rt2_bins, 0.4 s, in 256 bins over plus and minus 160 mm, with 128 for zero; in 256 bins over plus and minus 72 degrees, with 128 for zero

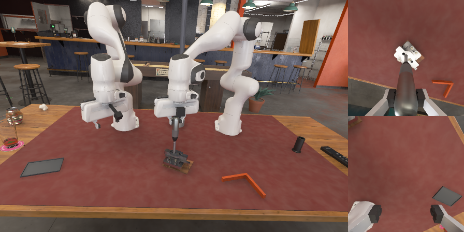R 440 -343 221, 0 0 -100, 71 -71 0, 80. L 429 -41 237, 0 1 -100, -34 94 1, 31. Camera 1167 -93 597, -91 5 -41, 3 100 6

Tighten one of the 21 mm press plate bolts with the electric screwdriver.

0 128 128 128 128 128 128 1 127 128 127 128 128 128 255
